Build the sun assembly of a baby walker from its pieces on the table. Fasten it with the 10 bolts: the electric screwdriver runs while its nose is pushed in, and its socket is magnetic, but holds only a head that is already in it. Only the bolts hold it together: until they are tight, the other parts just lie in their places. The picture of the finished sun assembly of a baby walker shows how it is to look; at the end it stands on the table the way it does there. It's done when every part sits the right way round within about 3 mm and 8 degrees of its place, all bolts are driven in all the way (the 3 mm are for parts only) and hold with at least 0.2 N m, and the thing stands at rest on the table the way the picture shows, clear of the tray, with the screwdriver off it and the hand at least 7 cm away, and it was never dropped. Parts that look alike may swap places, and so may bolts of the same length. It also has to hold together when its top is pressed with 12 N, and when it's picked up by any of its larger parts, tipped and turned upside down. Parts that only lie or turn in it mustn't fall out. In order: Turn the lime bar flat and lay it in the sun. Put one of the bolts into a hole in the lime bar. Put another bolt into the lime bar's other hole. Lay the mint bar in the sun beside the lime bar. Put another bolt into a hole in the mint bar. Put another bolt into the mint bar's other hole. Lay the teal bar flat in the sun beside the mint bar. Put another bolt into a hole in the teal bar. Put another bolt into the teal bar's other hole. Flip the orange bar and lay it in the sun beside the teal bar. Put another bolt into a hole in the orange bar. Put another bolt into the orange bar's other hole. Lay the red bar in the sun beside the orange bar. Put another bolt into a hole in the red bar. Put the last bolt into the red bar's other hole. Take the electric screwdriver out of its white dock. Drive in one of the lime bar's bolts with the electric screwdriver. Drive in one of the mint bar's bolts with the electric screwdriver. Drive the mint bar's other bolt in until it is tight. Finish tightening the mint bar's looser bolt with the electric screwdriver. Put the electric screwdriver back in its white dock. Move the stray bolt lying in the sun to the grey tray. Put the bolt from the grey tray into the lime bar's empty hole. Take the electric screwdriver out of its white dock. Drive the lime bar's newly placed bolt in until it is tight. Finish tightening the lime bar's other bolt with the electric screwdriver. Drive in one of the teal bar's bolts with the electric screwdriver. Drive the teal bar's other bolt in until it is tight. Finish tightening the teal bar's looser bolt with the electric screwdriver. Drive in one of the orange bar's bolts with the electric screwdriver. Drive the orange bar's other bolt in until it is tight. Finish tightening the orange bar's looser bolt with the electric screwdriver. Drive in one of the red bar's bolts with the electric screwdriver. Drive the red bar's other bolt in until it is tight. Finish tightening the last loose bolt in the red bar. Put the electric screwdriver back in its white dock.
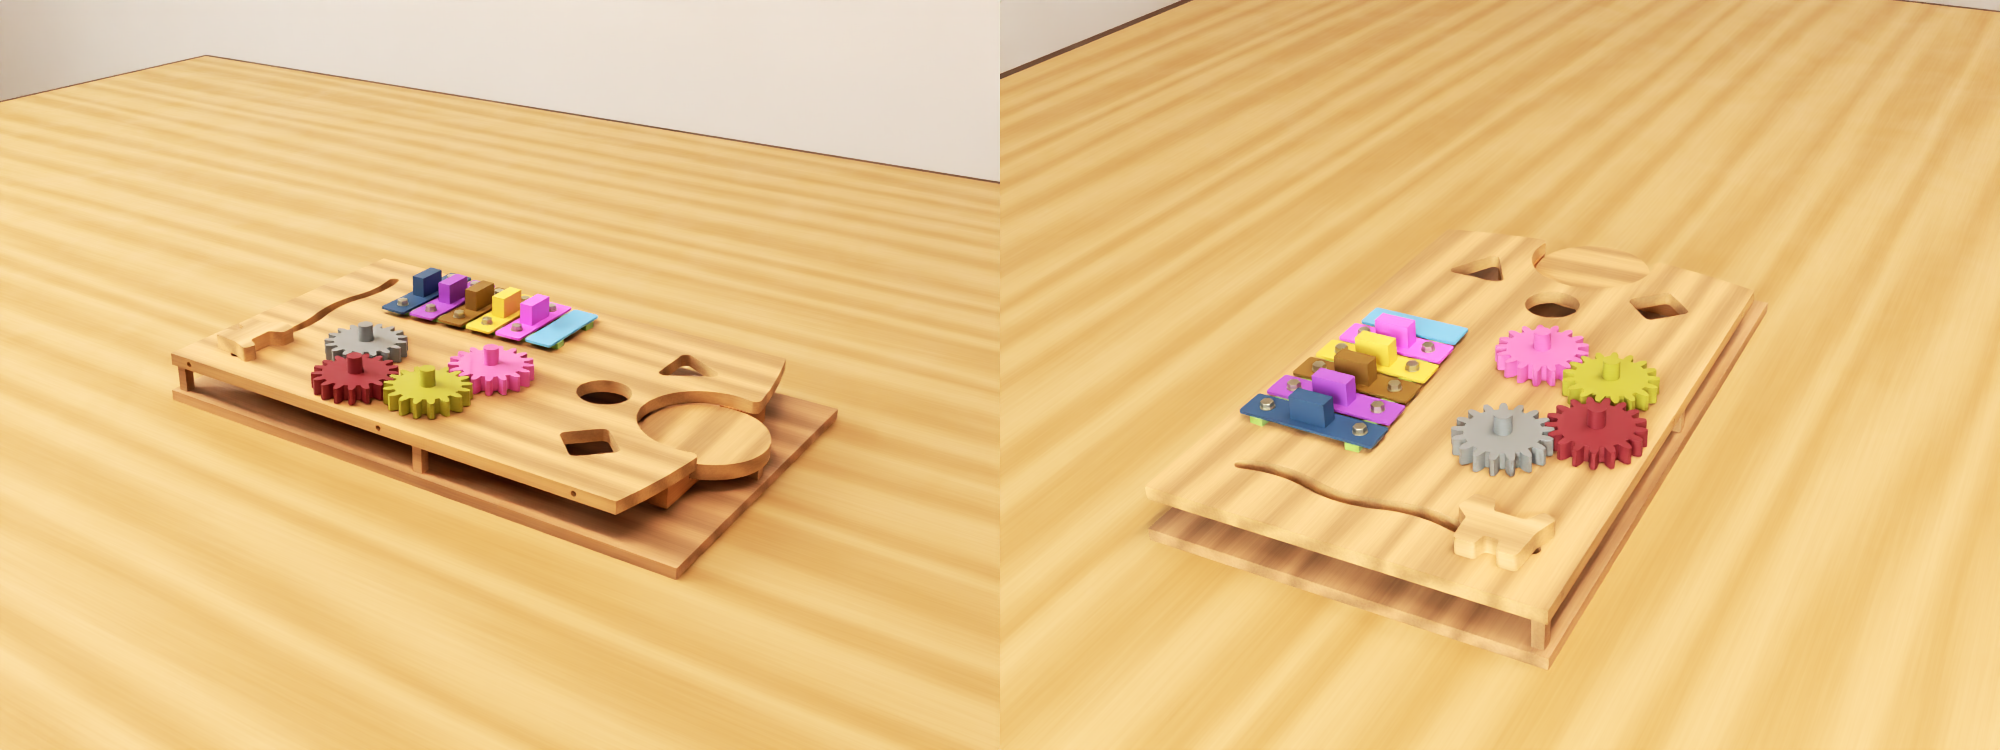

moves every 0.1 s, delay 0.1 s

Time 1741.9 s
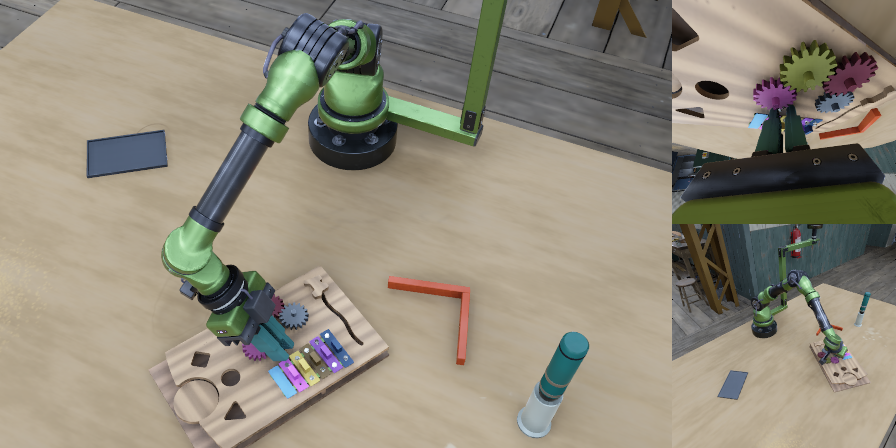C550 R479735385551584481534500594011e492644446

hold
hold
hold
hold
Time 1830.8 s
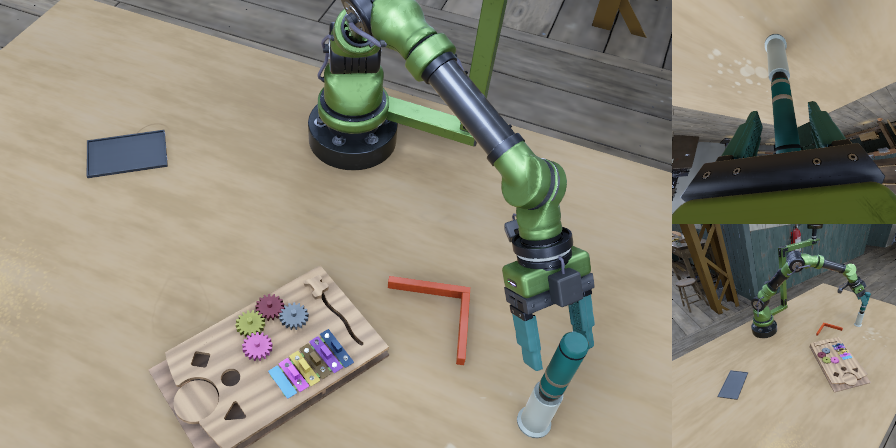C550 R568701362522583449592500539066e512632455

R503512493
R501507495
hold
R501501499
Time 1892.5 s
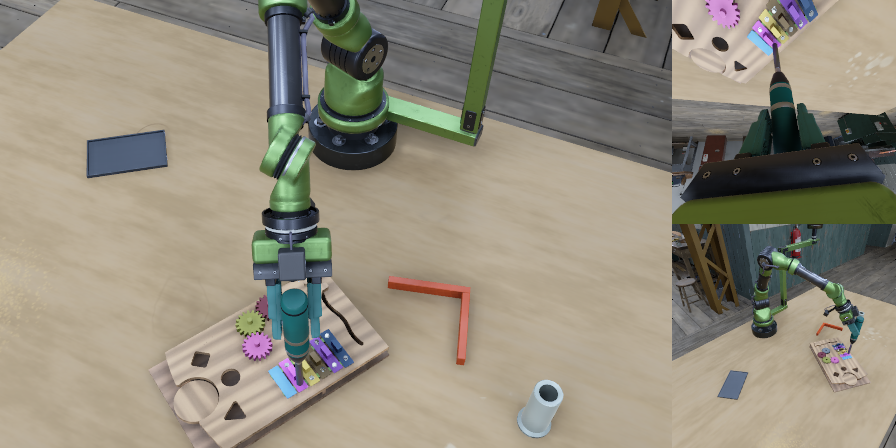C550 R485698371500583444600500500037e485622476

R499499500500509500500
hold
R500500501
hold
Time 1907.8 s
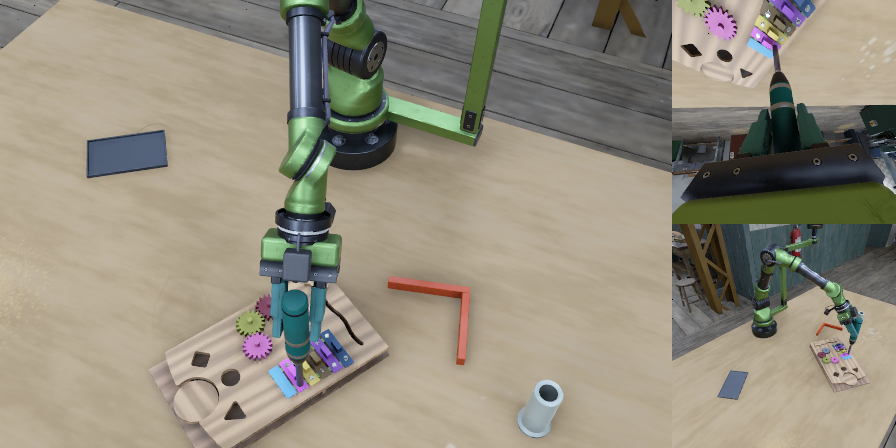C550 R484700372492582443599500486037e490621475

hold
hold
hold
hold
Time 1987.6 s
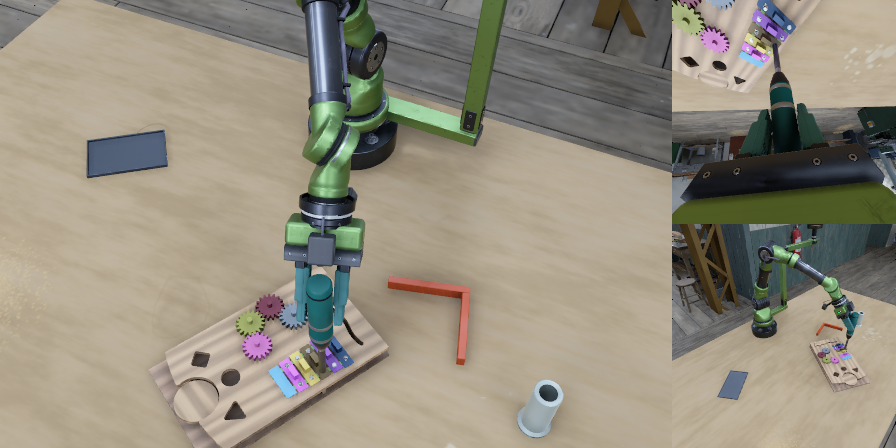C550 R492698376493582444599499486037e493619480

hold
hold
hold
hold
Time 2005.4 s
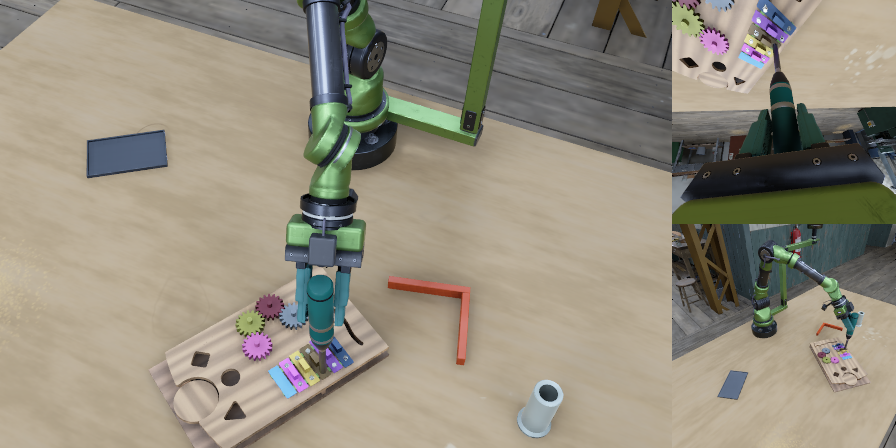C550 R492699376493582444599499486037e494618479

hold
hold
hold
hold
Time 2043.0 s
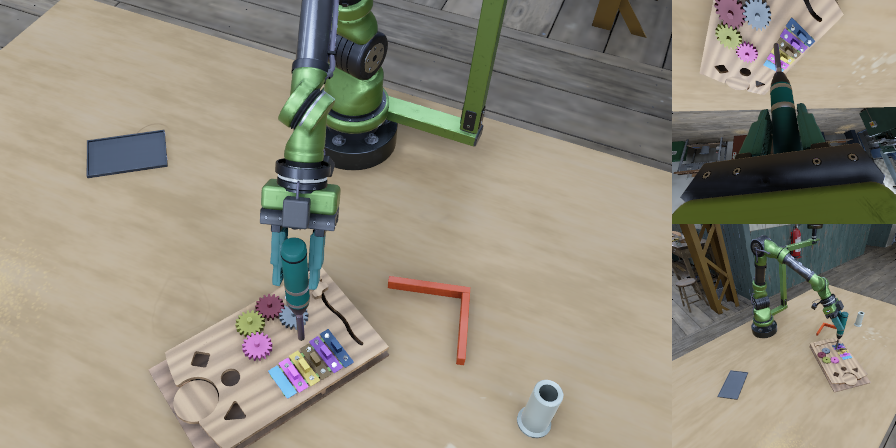C550 R484695388492582444599500485037e499614490

R501500499500505500500
R502500498500509500500
R502500496500513500500
R503501496500515500500
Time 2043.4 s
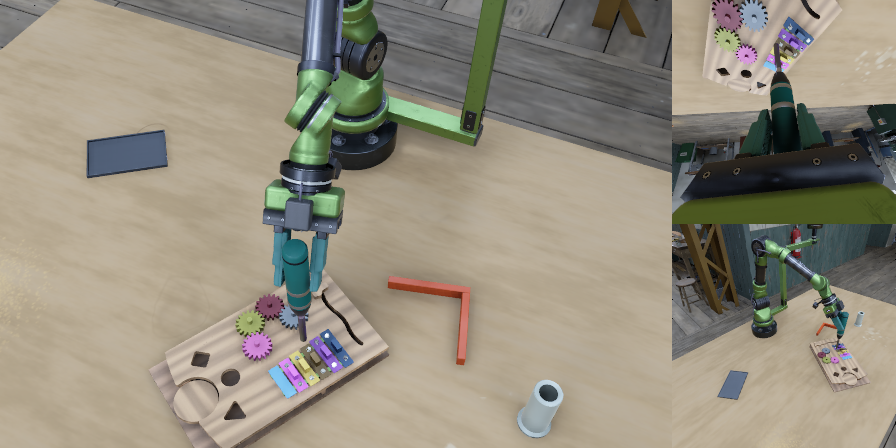C550 R485695388488583445597499478037e500615489

R504501496500516500500
R503501496499514500500
R502501497499512500500
R501502499500509500500
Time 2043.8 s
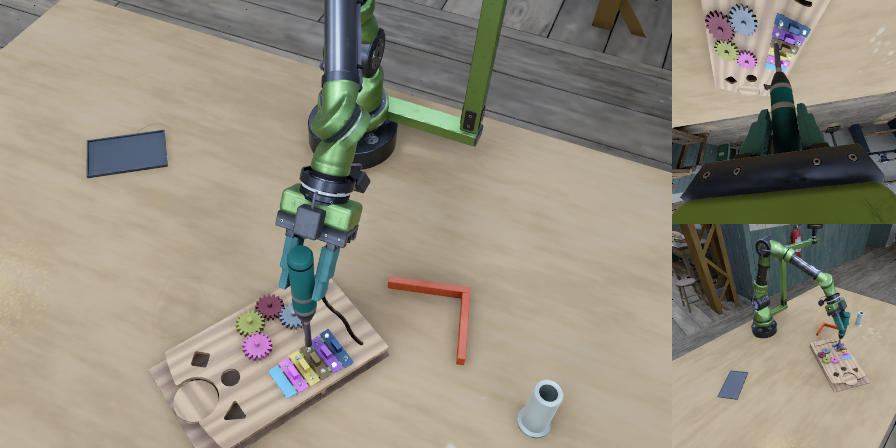C550 R486696386476583449590499456037e502615485

R500502500500506500500
R500501500500503500500
R500501501500502500500
R500501501
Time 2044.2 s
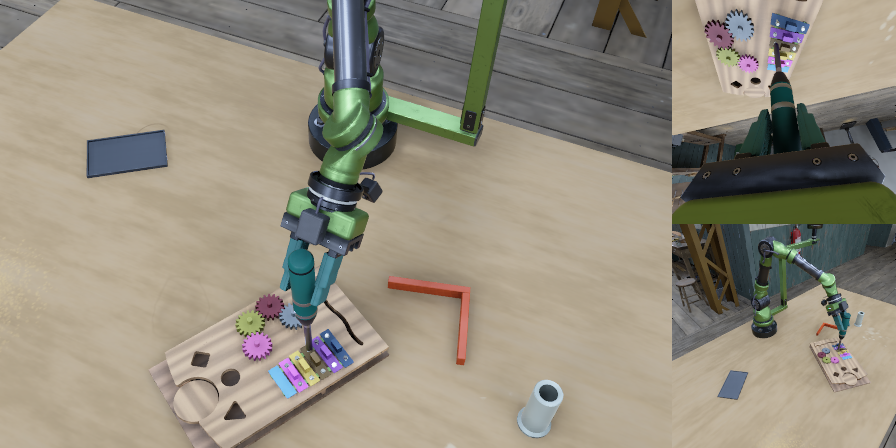C550 R486697385471583452585499447037e502616483

R500501501
R500501500
R501501500500498500500
R503500501499491502500
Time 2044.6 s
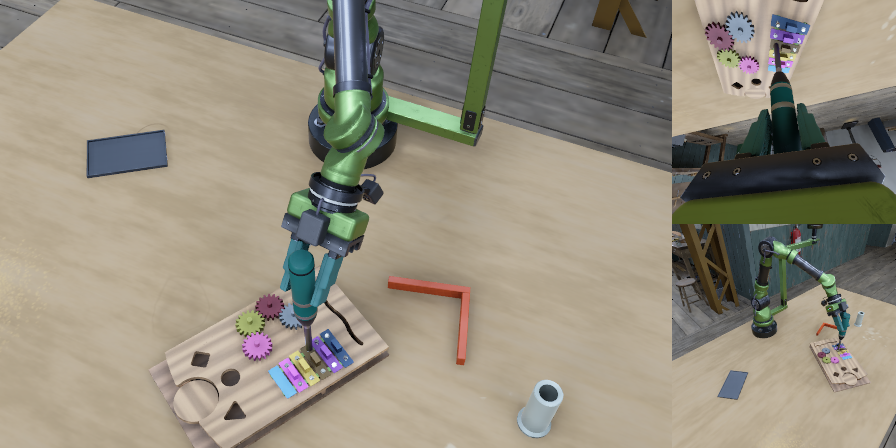C550 R486698386471583452585499447037e503616483

R506500502498485503500
R506501502498483504500
R506500502499482505500
R506500502500482505500
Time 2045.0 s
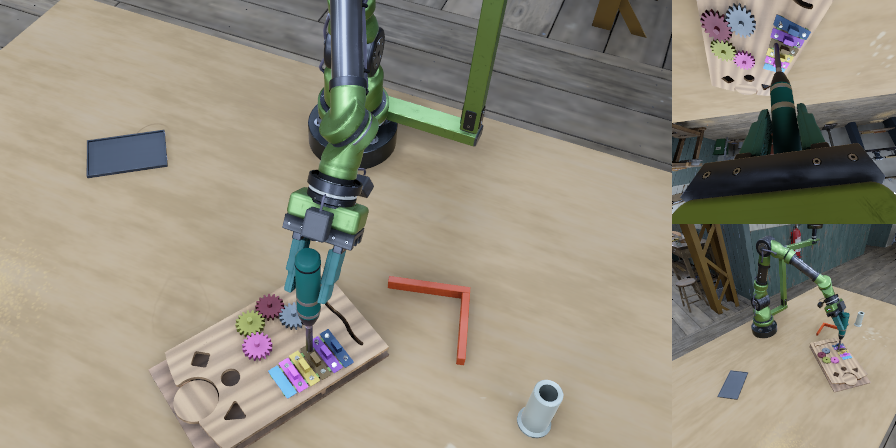C550 R488698386476581446592501461037e502615486

R506501502500482505500
R506501503500482505500
R505501502500482504500
R503501501502483503500
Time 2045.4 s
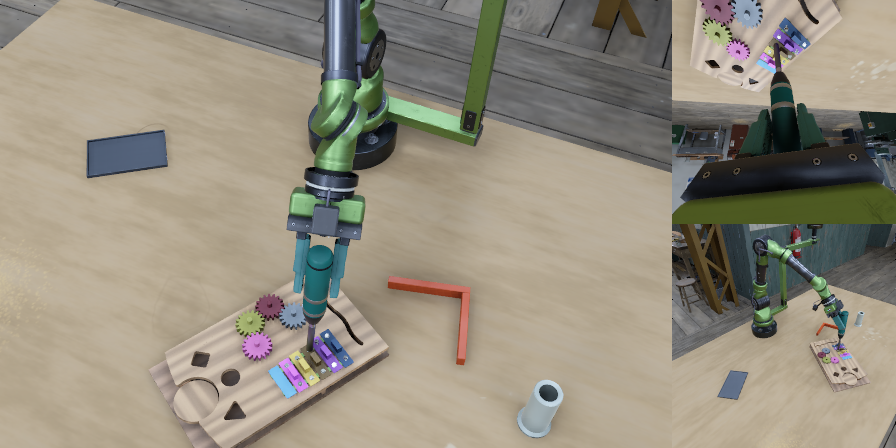C550 R491698387487578439599510491037e502614490

R501501500502483502500
R500501500502482501500e479503499
R500501500503482502500
R500501500503482502500
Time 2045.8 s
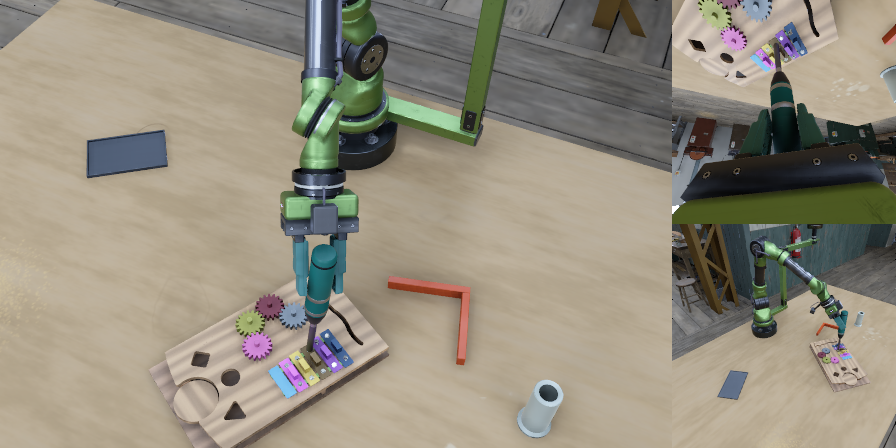C550 R492698387501580440598513518037e495615490

R500501501502482502500
R500501501502482502500
R500501501502484502500
R499501500501490501500
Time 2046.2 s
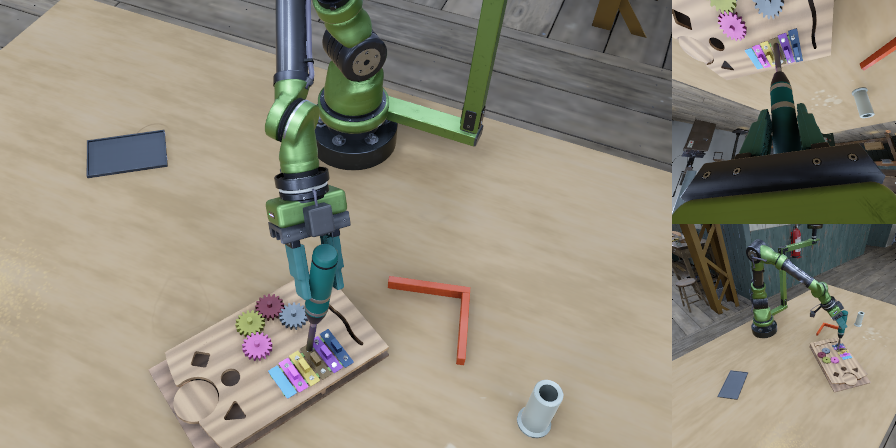C550 R493698387515582445589513544037e485618489

R498501500501497500500
R497501499502500498500
R495500498503501496500
R493499497503505495500
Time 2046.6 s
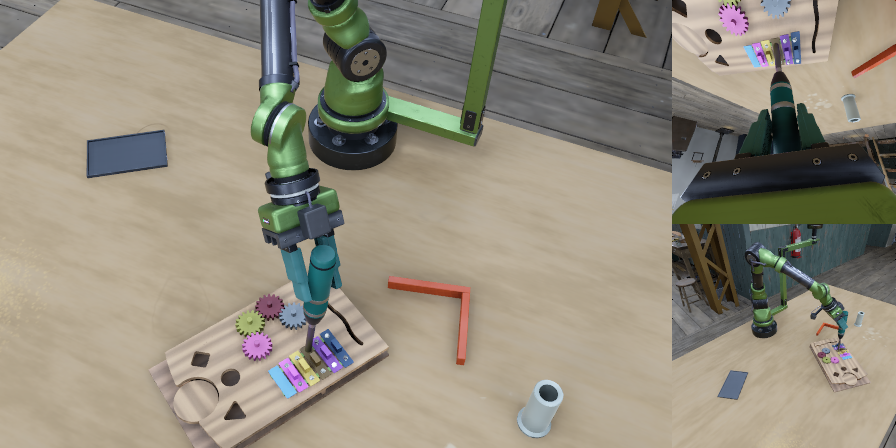C550 R492698387521583447584512552037e481619489

R493499496502510495500
R493499497502511495500
R494499497502511495500
R495498497502514497500
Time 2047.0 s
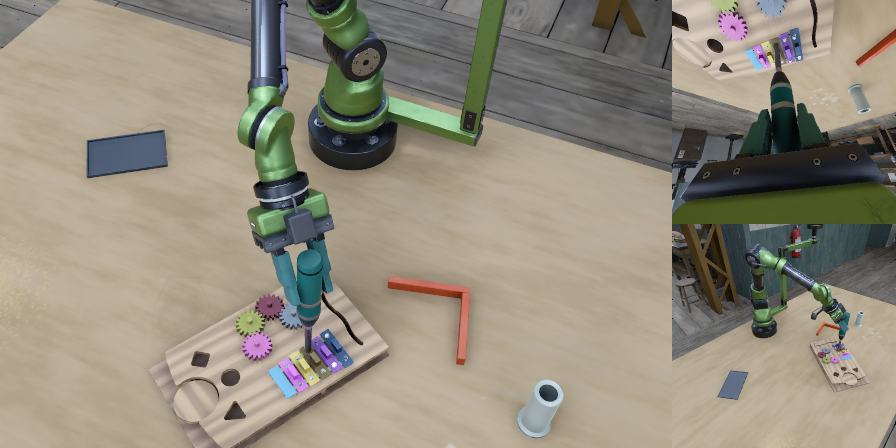C550 R489698385521582447591504542037e480620487

R497499499501516498500
R497499500500517499500
R498499500500517500500
R499499500501517500500
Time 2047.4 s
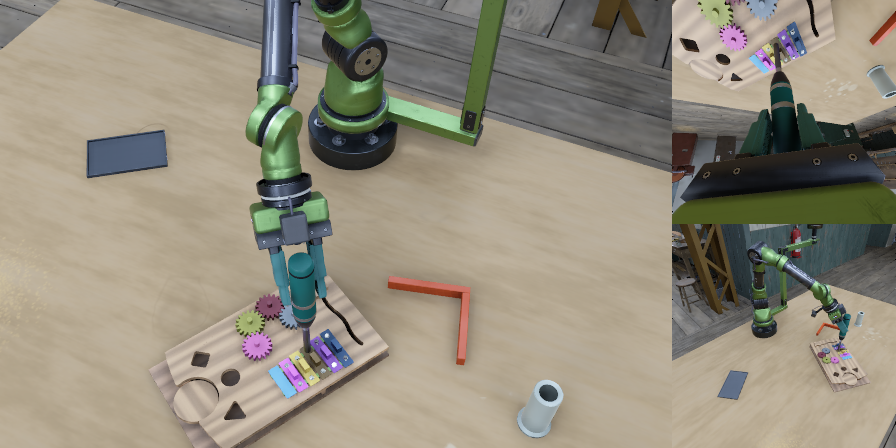C550 R487698385512582445598499520037e486618487

R499499500501517500500
R499499500500517500500
R499499501500515500500
R499499501500509500500
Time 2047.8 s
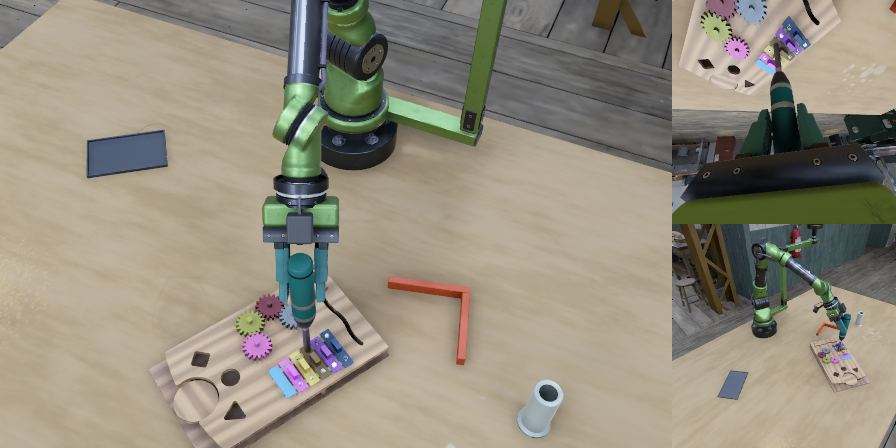C550 R486698385497583444600499494037e495616487

R500500500
R500501500
hold
hold
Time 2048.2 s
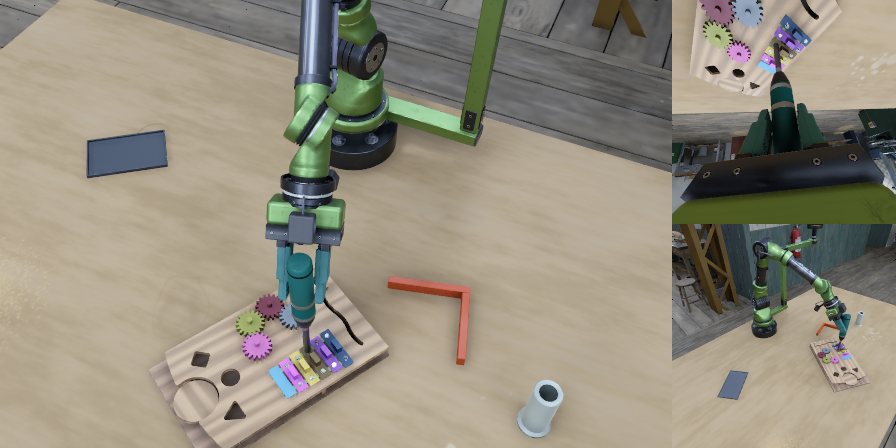C550 R486698385493583444599499486037e496616486

hold
hold
hold
hold
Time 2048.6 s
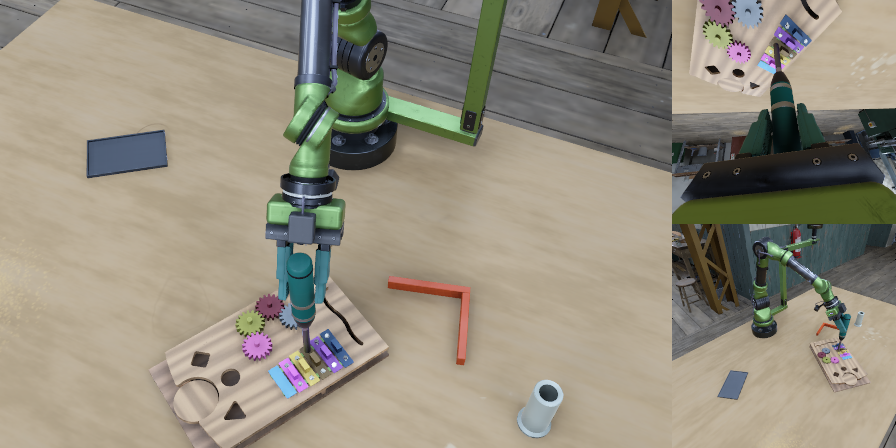C550 R486698385493583444599499486037e496616486

hold
hold
hold
hold
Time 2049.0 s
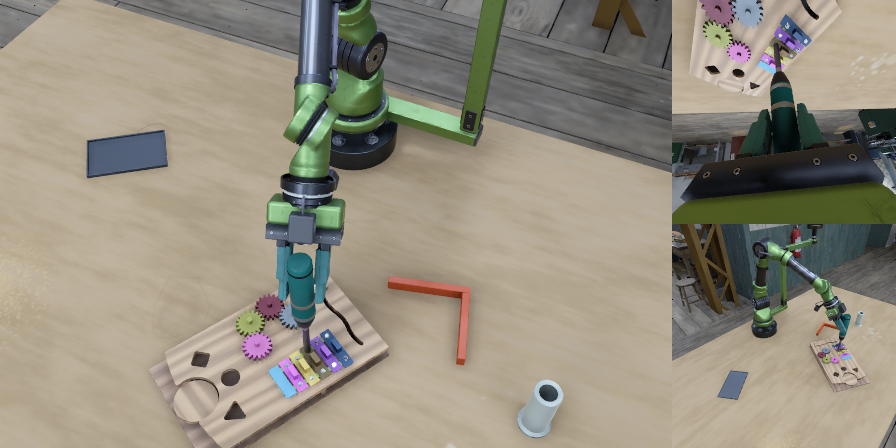C550 R486698385493583444599499486037e496616486

hold
hold
hold
hold
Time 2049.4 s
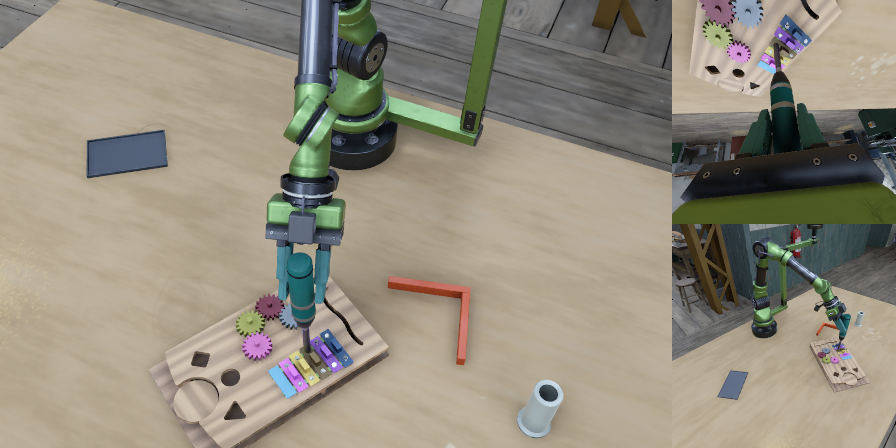C550 R486698385493583444599499486037e497616486

hold
hold
hold
hold
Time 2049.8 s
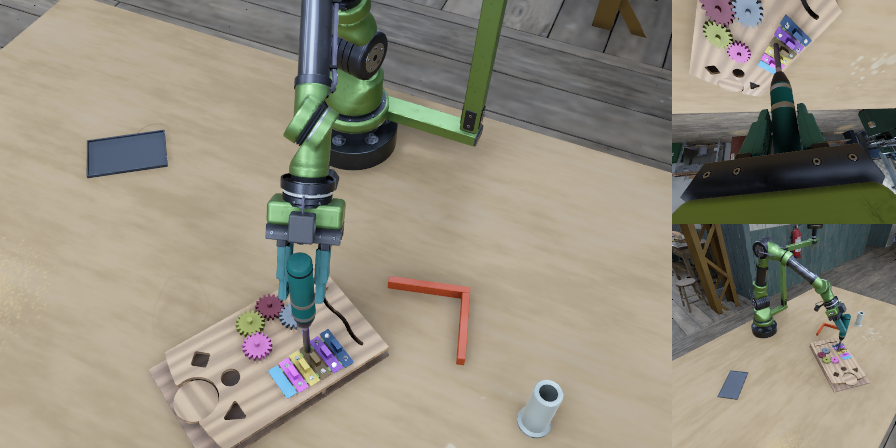C550 R486698385493583444599499486037e497616486

hold
hold
hold
hold
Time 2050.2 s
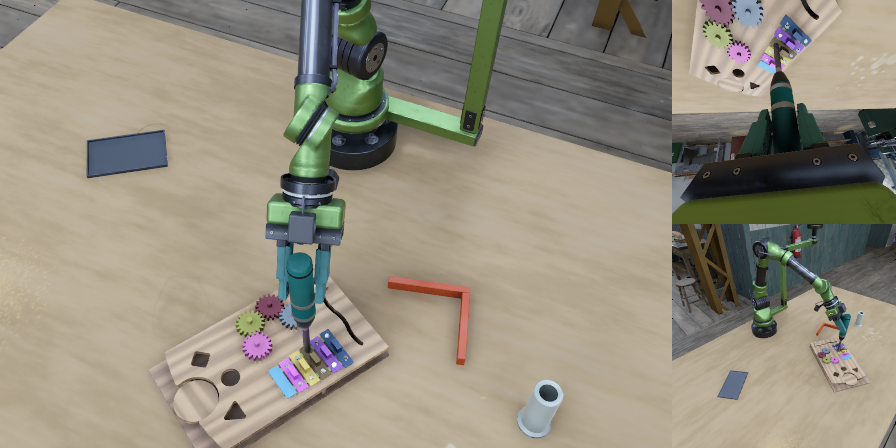C550 R486698385493583444599499486037e497616486

hold
hold
hold
hold
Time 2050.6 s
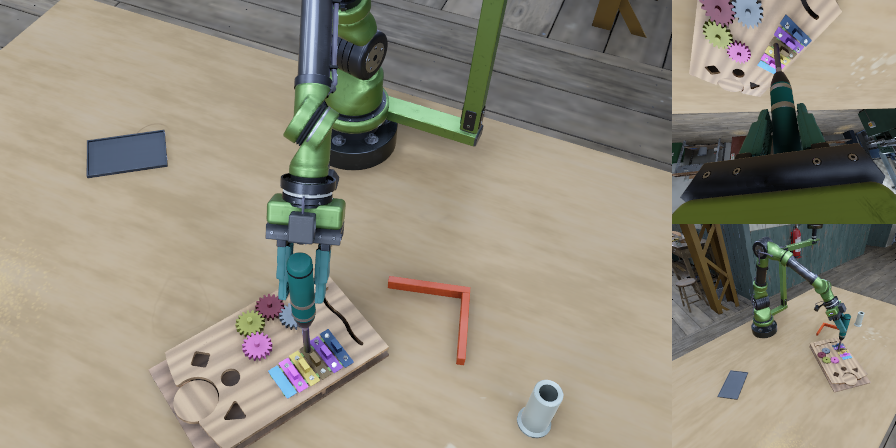C550 R486698385493583444599499486037e497616486

hold
hold
hold
hold
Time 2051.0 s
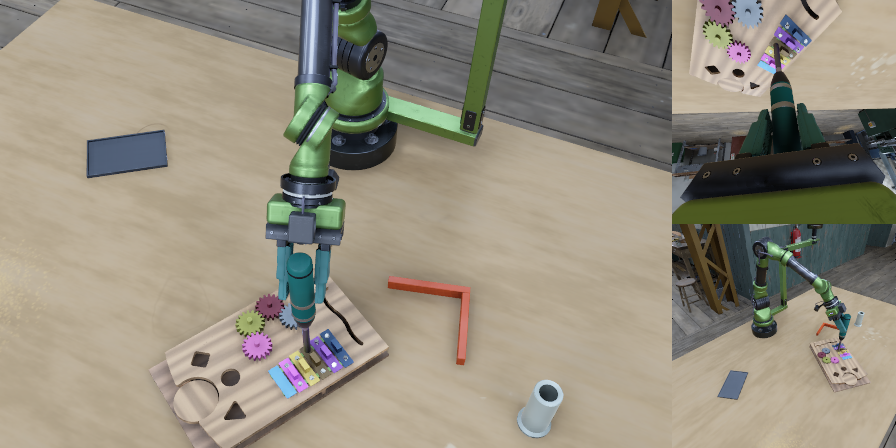C550 R486698385493583444599499486037e497616486

hold
hold
hold
hold
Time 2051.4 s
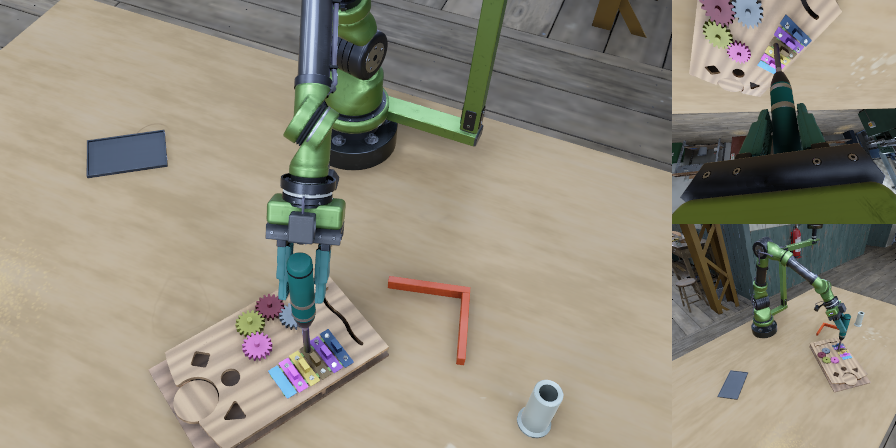C550 R486698385493583444599499486037e497616486

hold
hold
hold
hold
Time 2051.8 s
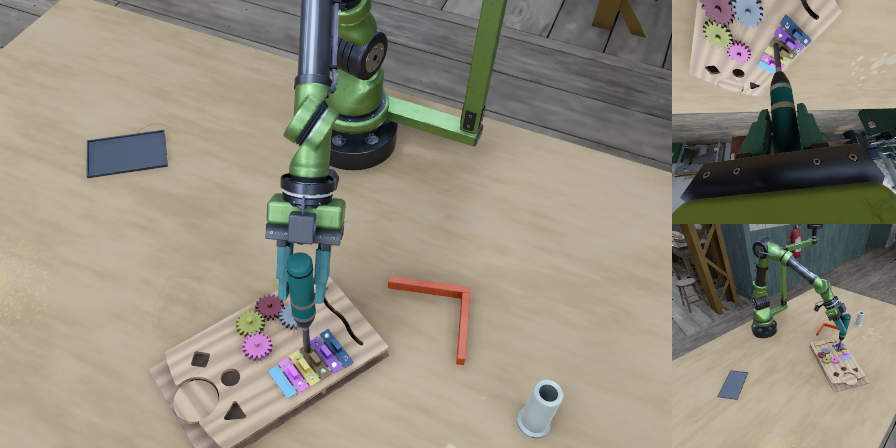C550 R486698385493583444599499486037e497616486

hold
hold
hold
hold
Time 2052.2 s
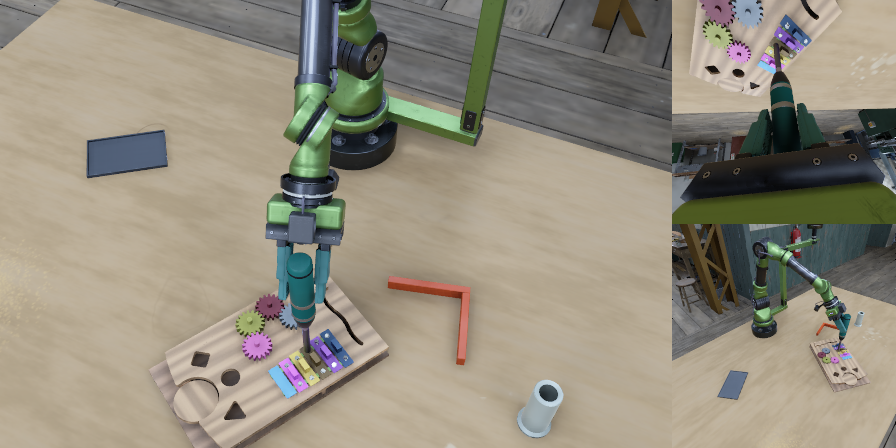C550 R486698385493583444599499486037e497616486

hold
hold
hold
hold
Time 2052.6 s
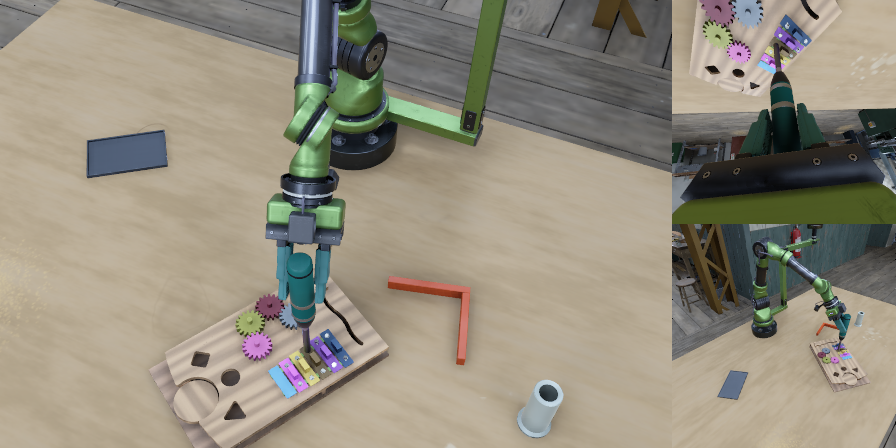C550 R486698385493583444599499486037e497616486

hold
R499501499
R500501499
R502501500
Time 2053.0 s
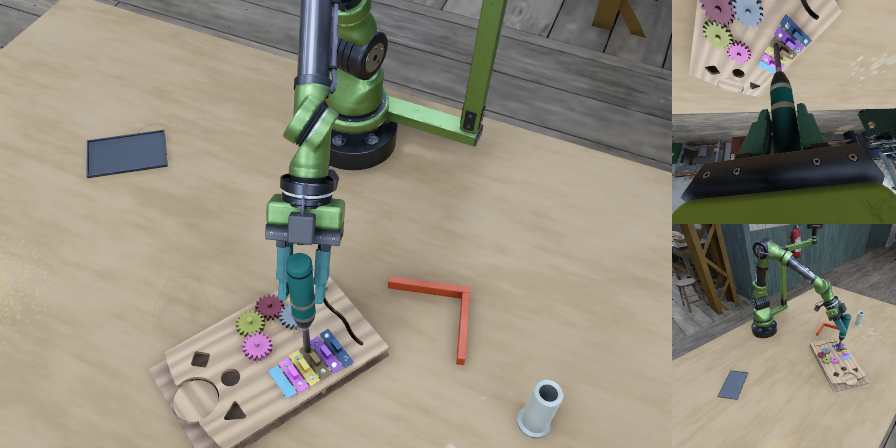C550 R486698385493583444599499486037e496616486

R502501501
R499502502
R498502500
R500501498
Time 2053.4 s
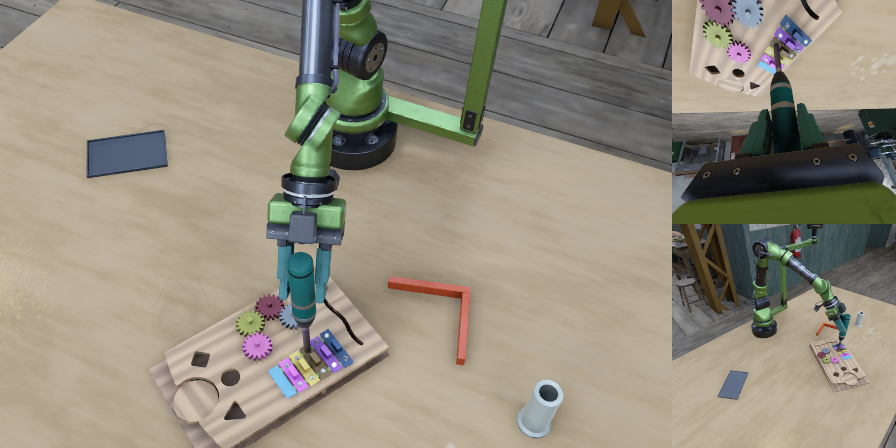C550 R486698385493582444599499486037e497616487

hold
R502501501
R501501502
R499501501
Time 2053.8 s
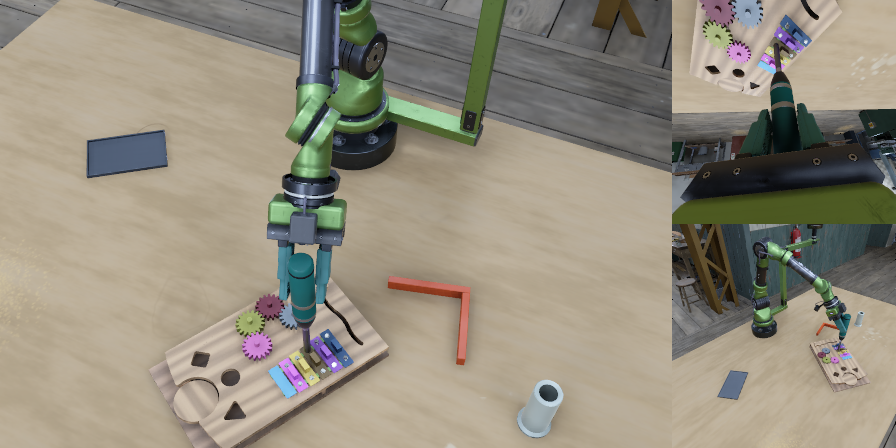C550 R486698385492582444599500486037e497616486

hold
R501501498
R501501498
R499501499
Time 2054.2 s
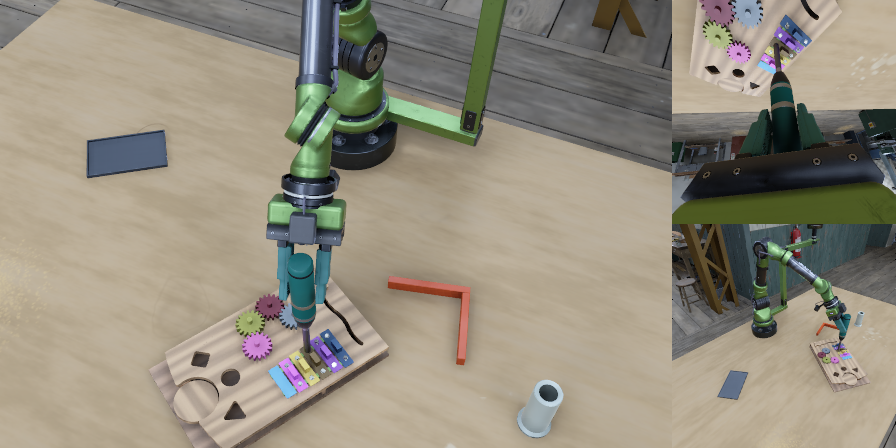C550 R486698385492583444599500486037e497616486

R497501499
hold
hold
hold
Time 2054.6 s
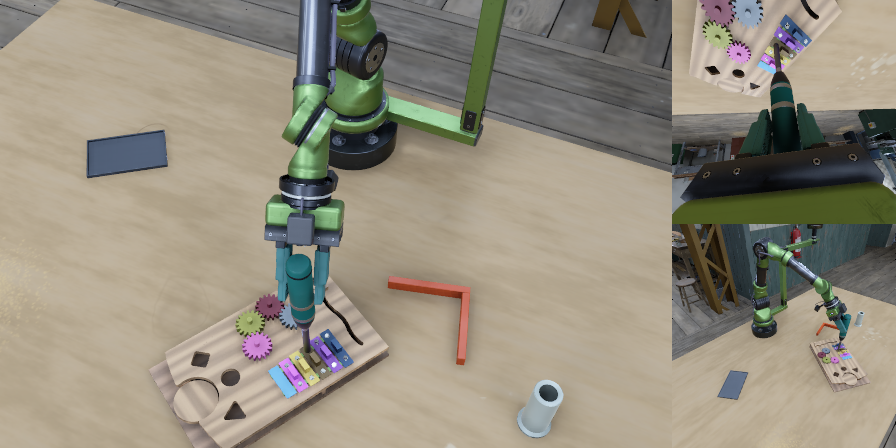C550 R486698384493583445599499486037e496616486

hold
hold
hold
hold
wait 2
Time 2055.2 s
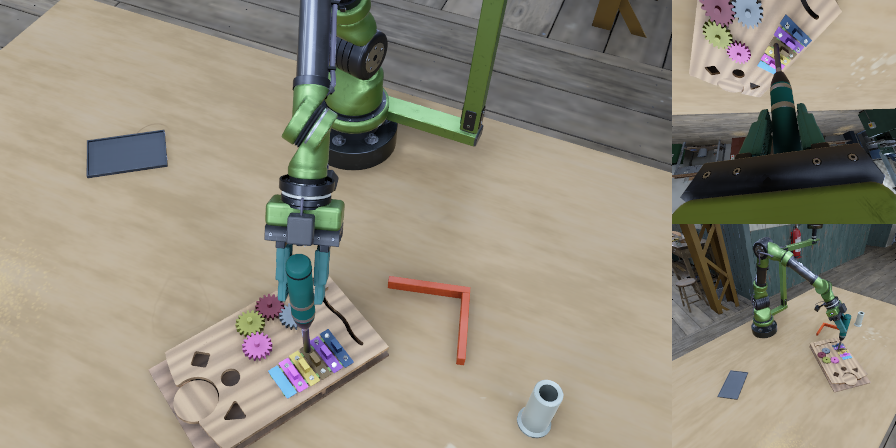C550 R486698384493583445599499486037e496616486

hold
hold
hold
hold
